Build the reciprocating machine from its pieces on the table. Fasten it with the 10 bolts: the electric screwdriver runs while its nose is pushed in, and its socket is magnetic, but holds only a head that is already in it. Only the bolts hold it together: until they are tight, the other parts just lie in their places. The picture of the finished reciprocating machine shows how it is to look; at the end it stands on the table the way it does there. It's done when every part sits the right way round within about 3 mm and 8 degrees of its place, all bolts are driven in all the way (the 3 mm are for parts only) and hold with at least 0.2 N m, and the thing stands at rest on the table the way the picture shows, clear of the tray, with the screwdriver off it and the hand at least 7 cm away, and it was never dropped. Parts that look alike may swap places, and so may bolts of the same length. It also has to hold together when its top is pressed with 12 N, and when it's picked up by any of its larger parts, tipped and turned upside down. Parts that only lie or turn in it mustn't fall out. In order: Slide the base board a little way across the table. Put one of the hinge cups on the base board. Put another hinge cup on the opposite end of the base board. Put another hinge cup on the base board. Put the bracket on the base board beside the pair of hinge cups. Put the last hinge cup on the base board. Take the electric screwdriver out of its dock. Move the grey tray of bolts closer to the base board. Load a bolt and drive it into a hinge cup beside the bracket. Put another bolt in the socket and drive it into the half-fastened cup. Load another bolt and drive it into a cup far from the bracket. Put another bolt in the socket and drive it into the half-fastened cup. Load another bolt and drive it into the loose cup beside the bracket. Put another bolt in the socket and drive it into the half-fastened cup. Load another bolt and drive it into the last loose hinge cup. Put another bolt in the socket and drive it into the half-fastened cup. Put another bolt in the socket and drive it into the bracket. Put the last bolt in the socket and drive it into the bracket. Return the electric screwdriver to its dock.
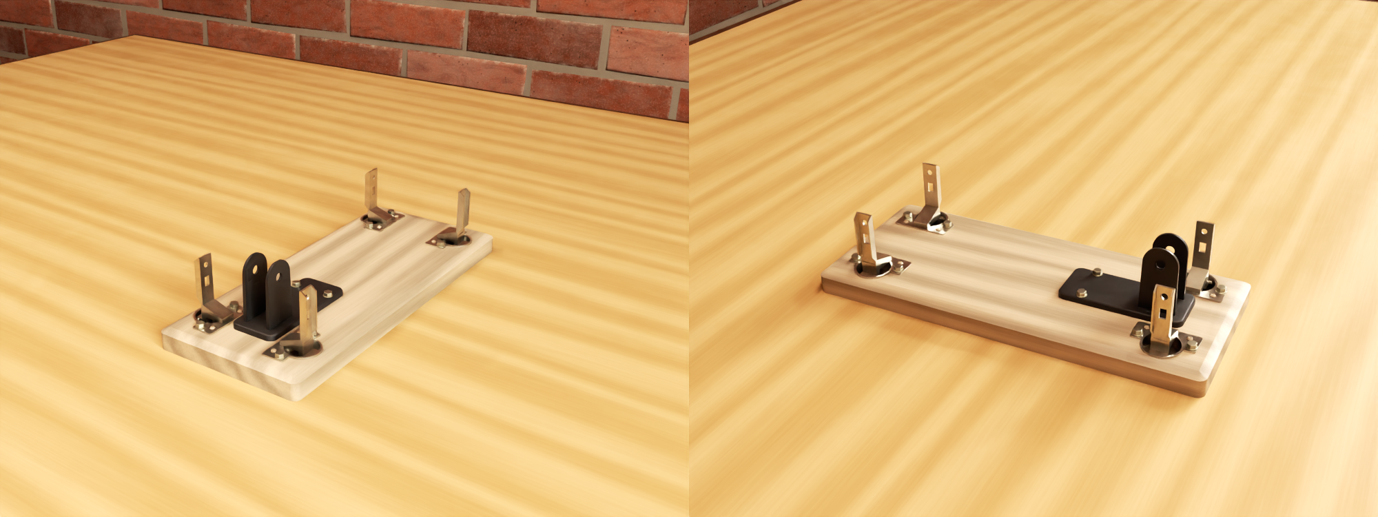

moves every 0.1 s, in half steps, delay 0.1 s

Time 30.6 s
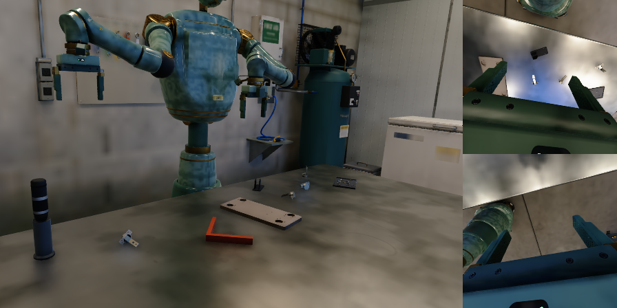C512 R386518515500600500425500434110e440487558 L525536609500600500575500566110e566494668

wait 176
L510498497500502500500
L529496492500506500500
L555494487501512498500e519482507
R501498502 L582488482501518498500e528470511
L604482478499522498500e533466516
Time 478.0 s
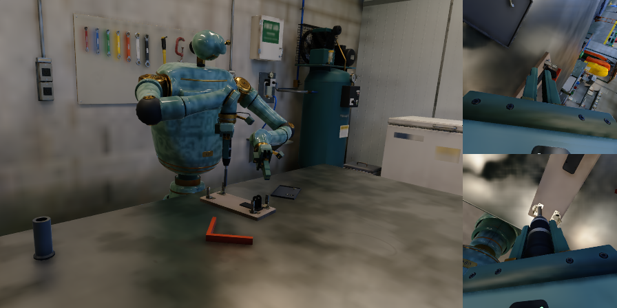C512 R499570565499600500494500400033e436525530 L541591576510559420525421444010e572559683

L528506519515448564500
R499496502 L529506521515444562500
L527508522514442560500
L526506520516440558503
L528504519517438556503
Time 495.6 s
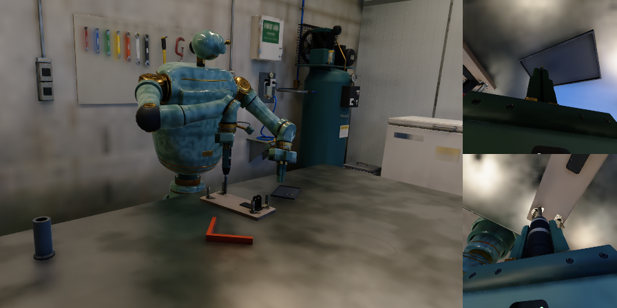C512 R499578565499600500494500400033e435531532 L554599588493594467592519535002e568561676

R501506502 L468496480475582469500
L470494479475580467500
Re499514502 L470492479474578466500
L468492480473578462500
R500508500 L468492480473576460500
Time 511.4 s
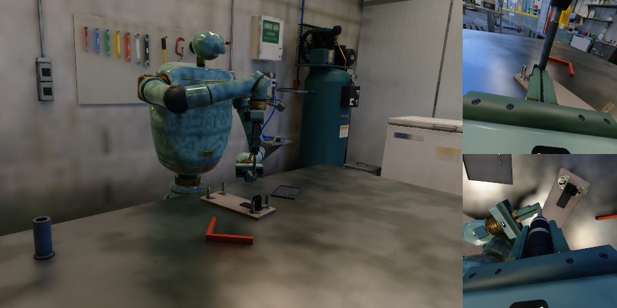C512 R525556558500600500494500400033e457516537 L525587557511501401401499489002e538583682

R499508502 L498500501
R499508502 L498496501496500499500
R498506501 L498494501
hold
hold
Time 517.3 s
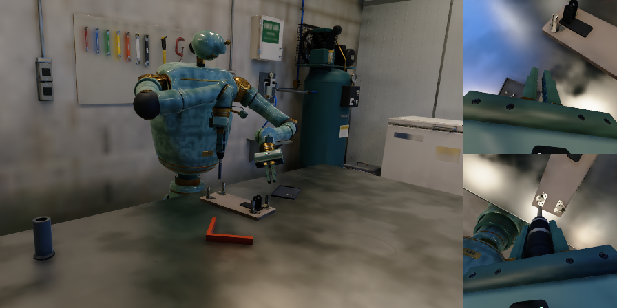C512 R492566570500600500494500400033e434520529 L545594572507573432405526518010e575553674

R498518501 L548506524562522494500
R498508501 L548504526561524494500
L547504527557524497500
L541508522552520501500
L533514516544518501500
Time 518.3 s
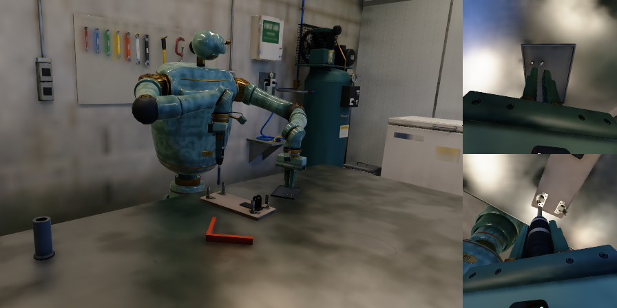C512 R492570570499600500494500400033e433524530 L563603581500600501419499558010e577534651

hold
L500498500
hold
hold
hold
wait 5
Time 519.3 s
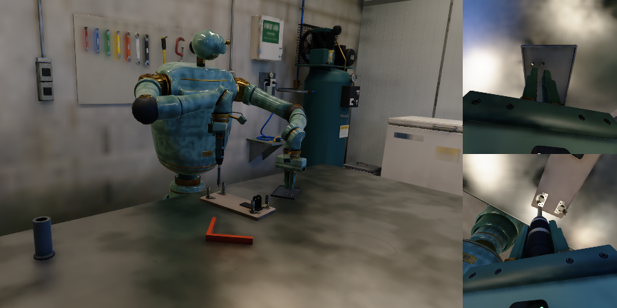C512 R492570570499600500494500400033e433524530 L563603581500600500418500558010e576534651

hold
hold
hold
hold
hold
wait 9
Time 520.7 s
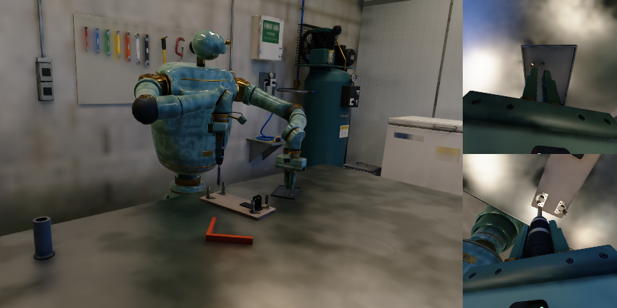C512 R492570570499600500494500400033e433524530 L563603581500600500418500558010e576534651

hold
hold
hold
hold
hold
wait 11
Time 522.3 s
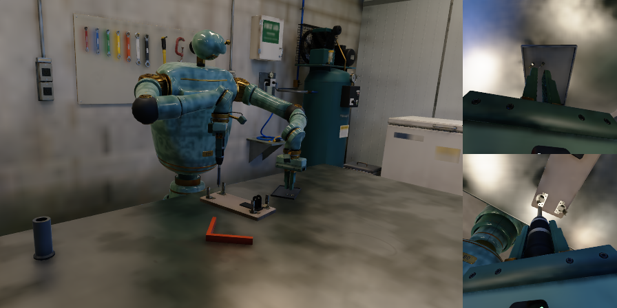C512 R492570570499600500494500400033e433524530 L563603581500600500418500558010e576534651

hold
hold
hold
hold
hold
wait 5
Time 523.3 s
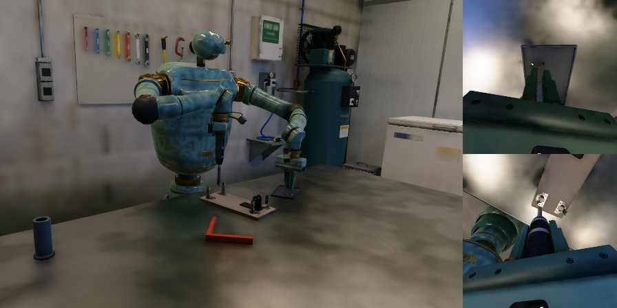C512 R492570570499600500494500400033e433524530 L563603581500600500418500558010e576534651

hold
hold
hold
hold
hold
hold
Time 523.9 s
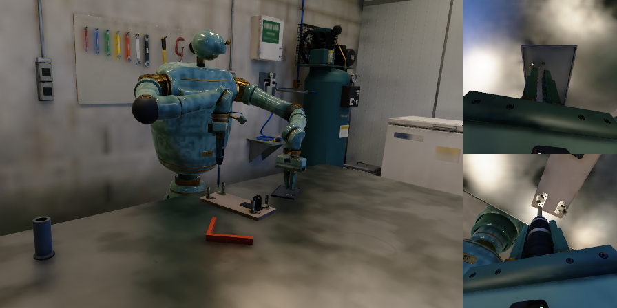C512 R492570570499600500494500400033e433524530 L563603581500600500418500558010e576534651

hold
hold
hold
hold
hold
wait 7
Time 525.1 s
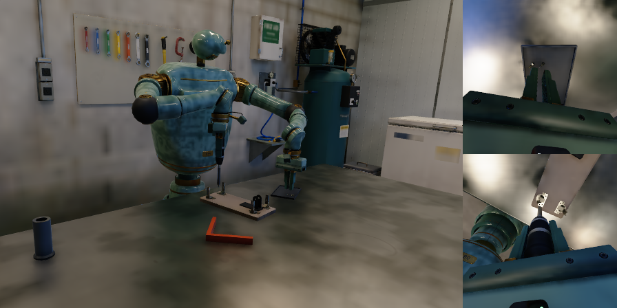C512 R492570570499600500494500400033e433524530 L563603581500600500418500558010e576534651

hold
hold
hold
hold
hold
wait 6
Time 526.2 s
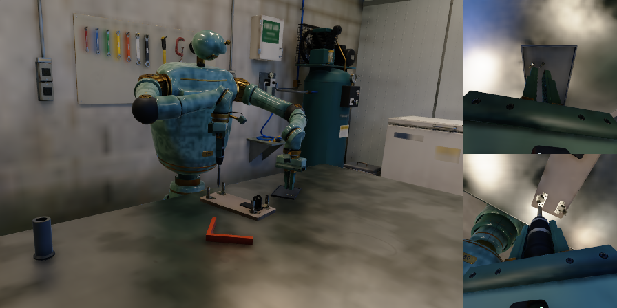C512 R492570570499600500494500400033e433524530 L563603581500600500418500558010e576534651

hold
hold
hold
hold
hold
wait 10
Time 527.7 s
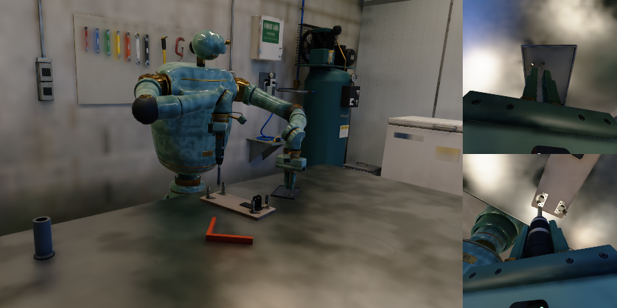C512 R492570570499600500494500400033e433524530 L563603581500600500418500558010e576534651

hold
hold
hold
hold
hold
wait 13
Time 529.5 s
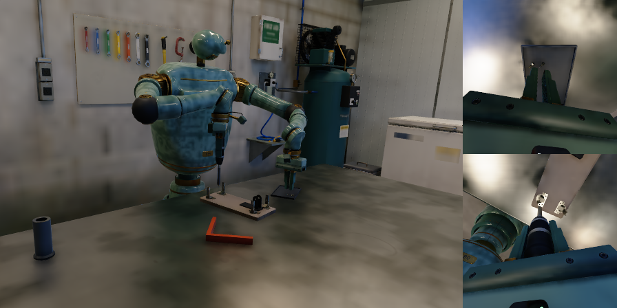C512 R492570570499600500494500400033e433524530 L563603581500600500418500558010e576534651

R500500500 L499506502
R500506500 L499512502
R501510502 L497518503
R499514504 L497520503
R499514502 L499518502
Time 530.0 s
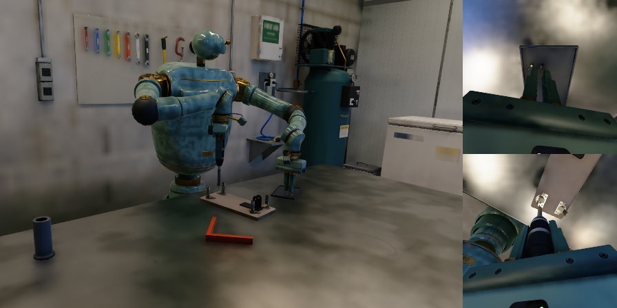C512 R492572570499600500494500400033e433525530 L563606581500600501418500558010e576536651

R501510502 L500514500
R500506500 L500510500
R499506502e499514502 L500506500
R499504502 L498504501
R501504502 L498504501500500500490
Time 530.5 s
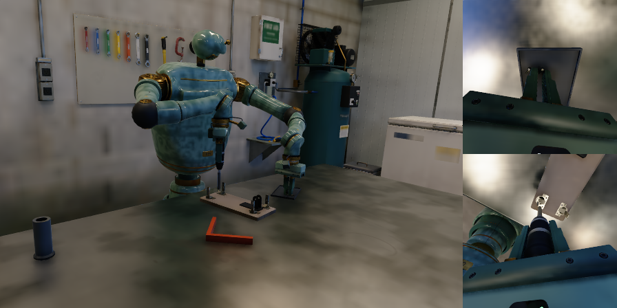C512 R492575570500600500494500400033e433529531 L563610581500600500418500558010e575538651

R500502500
R498502501
hold
L499504502
hold
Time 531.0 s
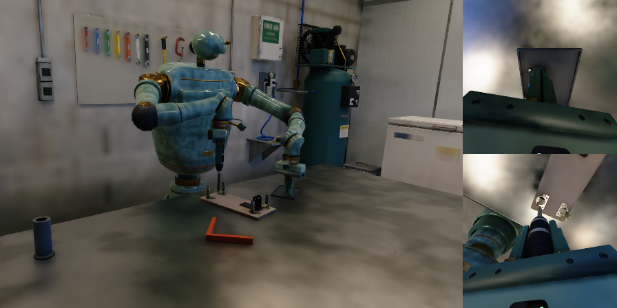C512 R492576570500600500494500400033e433530531 L563610581500600500418500558002e575538651

hold
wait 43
R501500502 L499496502
R501502502 L497486503
R501504502 L491472498494498502500
R501508502 L482464494488496503500
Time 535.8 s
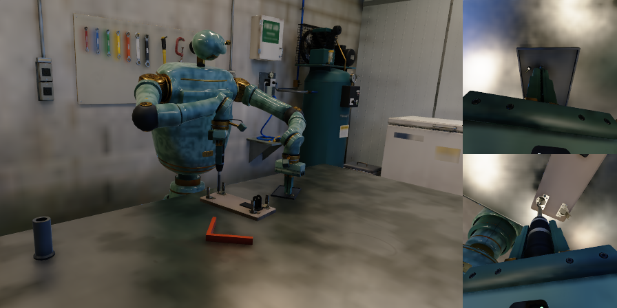C512 R492577570499600500494500400033e433530531 L562608581500600500418500558002e575537651

R499508502 L466462488479492508500
R499510502 L447464481468486511500
R500508500 L431470475457482516500
R500508500 L420476472449480520500
L415478467446478523500
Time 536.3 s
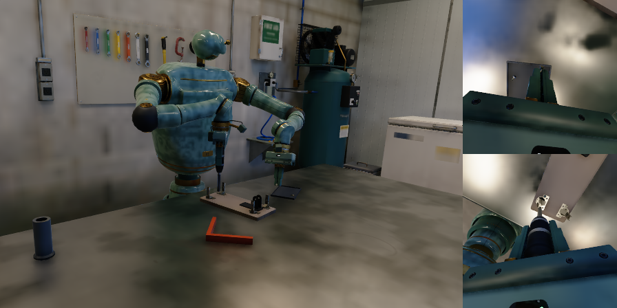C512 R492578570499600500494500400033e433531531 L546598576491593466411508544002e578540661

L414478465445480525500
L416478466447482527500
L423482467451484526500
L434494464460488521500
R498506501 L447508458469492517500
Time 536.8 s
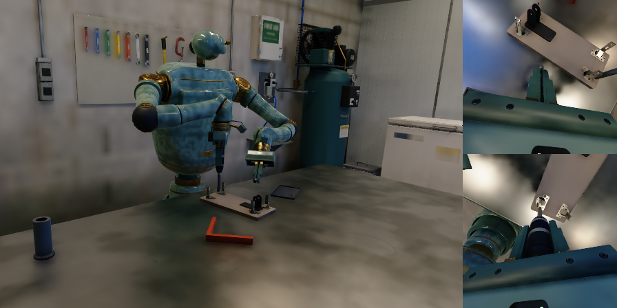C512 R492578570499600500494500400033e433531531 L527593567482568429404503527002e573554669

L462524452480494510500
L476538450
R500508500 L485540452496498501500
L487538458
L492530469
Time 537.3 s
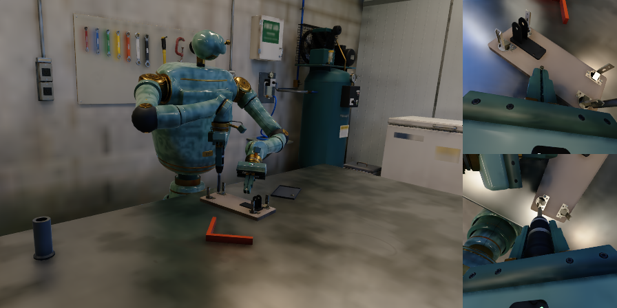C512 R492578570499600500494500400033e432531531 L519601555480557420403499524002e562565664

L497522480
L499514488e487506491
L498508494
R500508500 L499508498502500499500
hold
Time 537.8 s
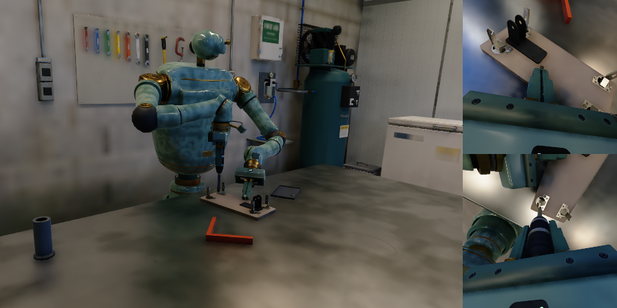C512 R492578570499600500494500400033e432531531 L518604550481557420403500523002e558567660

hold
R500508500
hold
hold
hold
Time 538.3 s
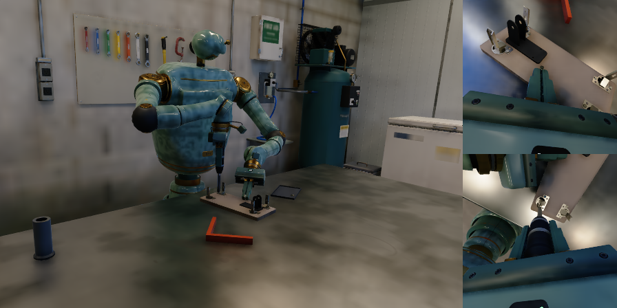C512 R492579570499600500494500400033e433532531 L518604550480557420403500524002e558566660

hold
hold
hold
hold
hold
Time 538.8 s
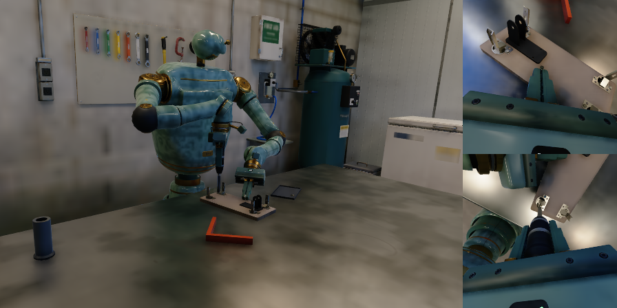C512 R492579570499600500494500400033e433532531 L518604550480557420403500524002e558566660

hold
hold
hold
hold
hold
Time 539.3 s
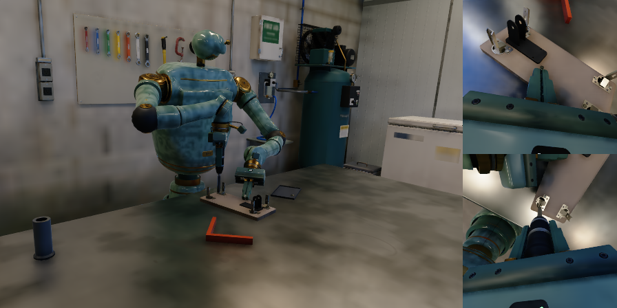C512 R492579570499600500495500400033e432532531 L518604550480557420403500524002e558566660

hold
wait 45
R500502500
R500494500
R500480500
R500464500 L502506501
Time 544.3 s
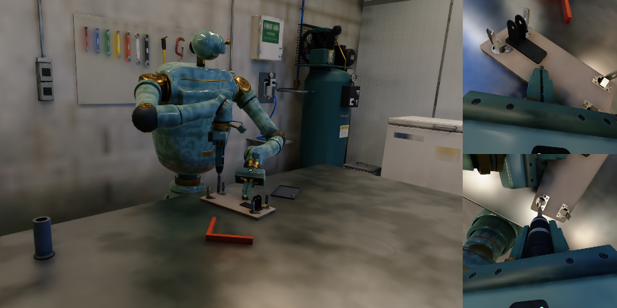C512 R492578570499600500494500400033e433530531 L518604550480557420403499524002e558567660

R500440500 L502502506
R504428499 L504496514
R516426498e519446495 L506486523
R531428492 L508474529
R551440482 L509468533498498501500
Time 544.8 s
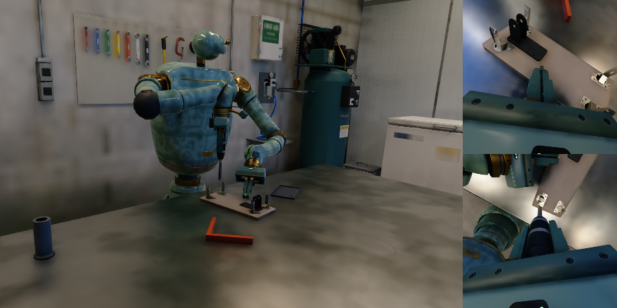C512 R494563570500600500494500400033e435519529 L518603553481558421403500524002e560566662

R570452475 L508464531494494500500
R583464469e559484517 L511466524485488500500
R588470466 L512470513475482500500
R580476468 L513472501466474503500
R566478474 L513472494459470503500
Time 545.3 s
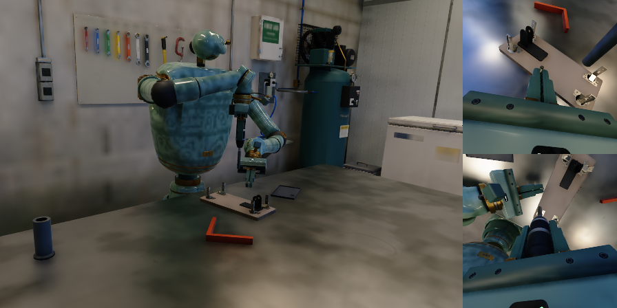C512 R513551563499600501494501400033e450511533 L521594560487549414401501515002e559570673

R547482481 L511474493461472502500
R528490488 L511480495465474501500
R512496493 L507486496473480501500e413538523
L504492499484488500500
hold
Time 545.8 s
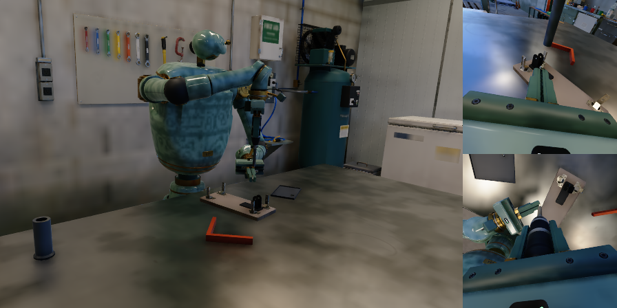C512 R525547558499600500494500400033e458509537 L525588558508519402400500492002e537583682

hold
hold
hold
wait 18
R499500502
R499510502
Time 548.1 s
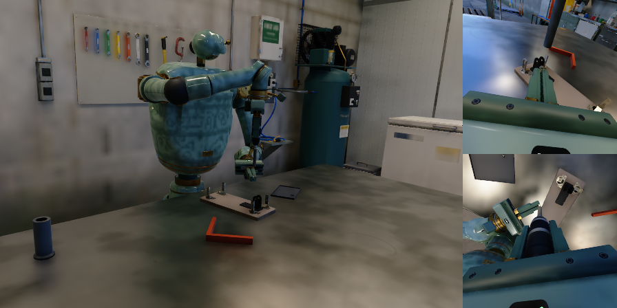C512 R525548558500600500494500400033e458509537 L525588558510516402401500489002e534584683

R498518501
R498524501e498528501
R498526501
R498518501
R499508502
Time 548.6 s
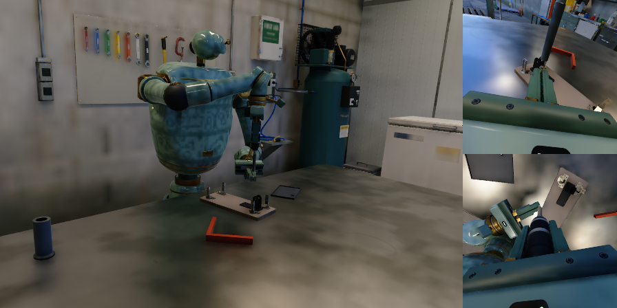C512 R524553558500600500494500400033e457514537 L525588558510516402401500489002e534584683

R499504502
R499504502
R498506501
R498508501
R498510501
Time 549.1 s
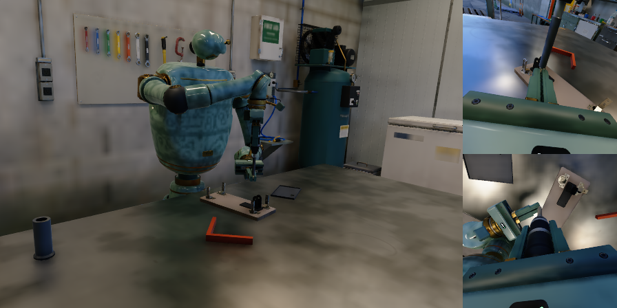C512 R524556558500600500494500400033e457516537 L525588558510517402401500489002e534584683

R500512500 L500494500
R500512500
R498510501
hold
R499504502
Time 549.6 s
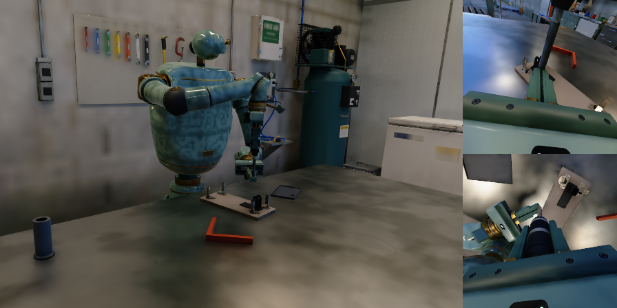C512 R524558558500600500494500400033e457517537 L525588558510517402401500489002e535584683

R499500502
R499496502
R499494502
R499494502
hold
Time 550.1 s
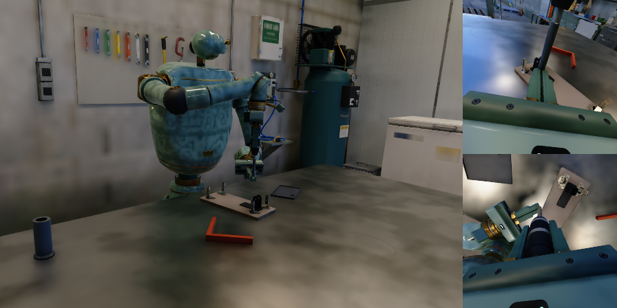C512 R524557558500600500494500400033e457516537 L525588558510517402401500489002e534584683

hold
hold
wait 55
L498500501498500501515
L498500501498500501510
hold
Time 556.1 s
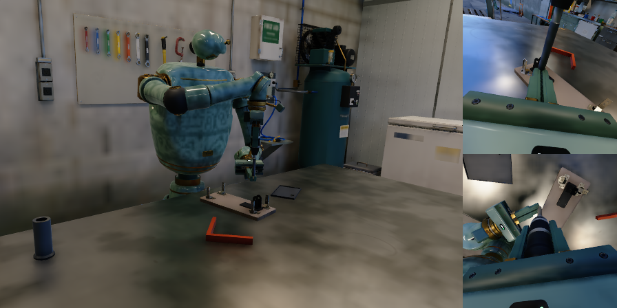C512 R524557558500600500494500400033e457516537 L525588558510516402401500489006e534584683

L501498502
hold
R500492500
R500486500
R497480497 L500498506
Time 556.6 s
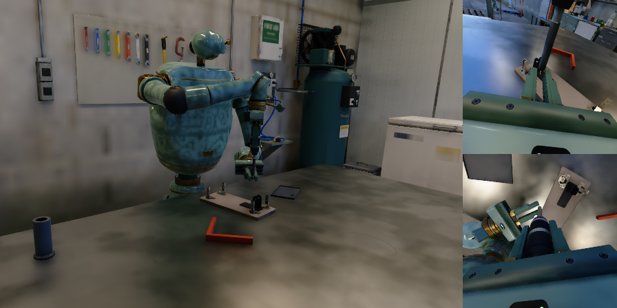C512 R524556558500600501494500400033e457516537 L525588558510516402401500489012e534584683

R493478489 L500496515501498502503
R487482475 L508494529502498508500
R480492458 L519490538505498517495
R476508442 L536488550506494531500
R473522431e465532487 L553486558508490544500e529488554
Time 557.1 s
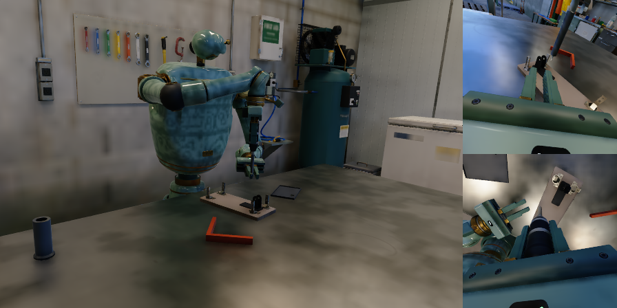C512 R521553551500600500494500400033e452514534 L528586565510519402401490487010e538583691

R474532434 L566484559508486552500
R477542446 L576482558509484558500
R484544465 L574482553511480563500
R490544484 L566488544511478565500
R495536495 L554494533512474569500
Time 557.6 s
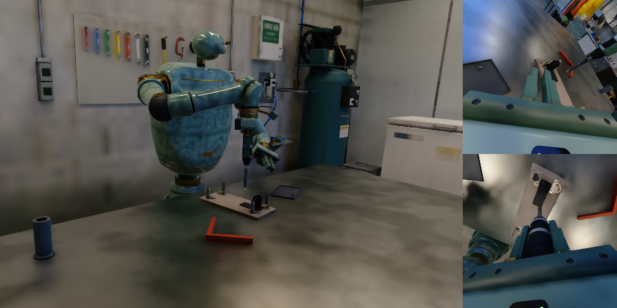C512 R516563537500600501494501400033e445523533 L545582580511532406419448473010e547577702

R498526501 L546498523513468571500
R498512501 L537502515513464573500
R498502501 L527506509516460574500
L525506508515456573500e480520464
L527506507515454571500
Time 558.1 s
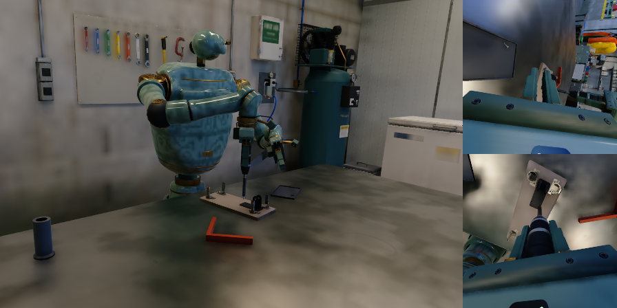C512 R515569536500600500494500400033e444527533 L556583586510551415481417448010e549576702

L527506507516450568500
L525506508516448566500
L525506508515446564500e489510451
L525506510517442562500
L525504510518438559500
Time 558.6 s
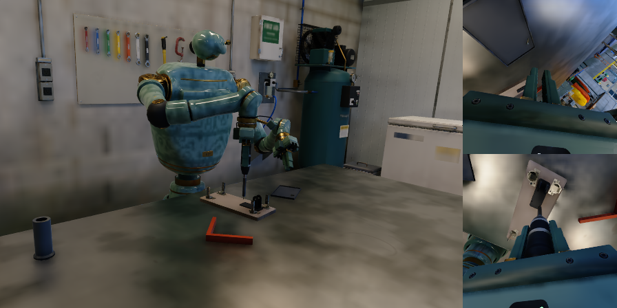C512 R515569536500600500494500400033e444528533 L563585588508569428558438448010e545580690

L525502510517436556500
L525504510518434551500e499496449
L525506508520432551500
L525504508519430549500
R501498502 L525502510518428545500
